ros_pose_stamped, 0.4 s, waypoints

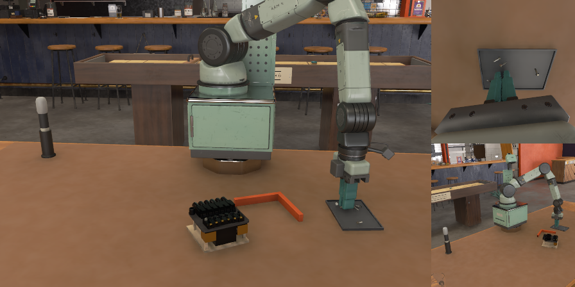R 299 308 23, 0 0 -100, 95 31 0, 6. Camera 1282 79 502, -94 -10 -32, -10 99 0
pose: {position: {x: 0.2985, y: 0.3078, z: 0.0225}, orientation: {x: -0.588, y: -0.809, z: -0.001, w: 0.001}}
gripper: {position: 0.0061}

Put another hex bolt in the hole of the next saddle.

pose: {position: {x: 0.3000, y: 0.3022, z: 0.0168}, orientation: {x: -0.588, y: -0.809, z: -0.001, w: 0.001}}
gripper: {position: 0.0001}
